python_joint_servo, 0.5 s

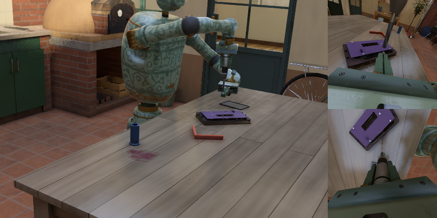R joints 118 4 -98 87 -103 102 -59, 457 46 262, 0 0 -100, -95 -31 0, 31. L joints 39 47 -56 103 -61 41 -96, 454 67 98, 15 -96 -21, -99 -16 0, 2. Torso joints 275. Base. Camera 1324 -1947 692, -50 81 -30, 84 54 5
right.servo_j([2.064, 0.068, -1.705, 1.511, -1.804, 1.787, -1.038])
right.gripper.move(0.031)
left.servo_j([0.675, 0.824, -0.976, 1.791, -1.073, 0.712, -1.676])
left.gripper.move(0.002)
torso.move(0.275)
base.move(0.000, 0.000, 0.000)

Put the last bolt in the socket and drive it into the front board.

right.servo_j([2.065, 0.068, -1.705, 1.511, -1.803, 1.788, -1.034])
right.gripper.move(0.021)
left.servo_j([0.678, 0.806, -0.984, 1.782, -1.081, 0.706, -1.674])
left.gripper.move(0.000)
